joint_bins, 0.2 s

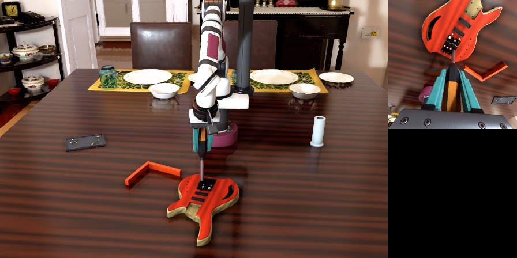R joints 3 36 90 -30 88 144, 364 -38 908, -33 -6 -94, 18 -98 0, 28. Camera 1430 4 1467, -90 -6 -42, -6 100 -1

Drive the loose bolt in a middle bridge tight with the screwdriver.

127 127 127 126 130 124 55
